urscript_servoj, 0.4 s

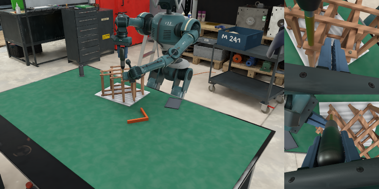R joints 103 -7 -92 40 101 -98 28, 563 30 340, 0 0 -100, 33 -94 0, 34. L joints 68 7 -51 26 105 -104 74, 538 53 186, -47 -72 -52, -84 55 -1, 4. Torso joints 421. Base. Camera 1646 1099 821, -69 -57 -44, -64 76 1
servoj([1.7932, -0.1182, -1.5996, 0.6916, 1.7573, -1.7113, 0.4823]) # right
rq_move(176) # right
servoj([1.1919, 0.1300, -0.8933, 0.4536, 1.8333, -1.8201, 1.2936]) # left
rq_move(246) # left
set_torso([0.421])
set_base([0.000, 0.000, 0.0000])

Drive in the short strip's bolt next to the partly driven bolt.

servoj([1.7871, -0.1215, -1.6006, 0.6825, 1.7580, -1.7093, 0.4767]) # right
rq_move(254) # right
servoj([1.1936, 0.1224, -0.9001, 0.4333, 1.8236, -1.8173, 1.2828]) # left
rq_move(239) # left
set_base([0.000, 0.000, -0.0001])
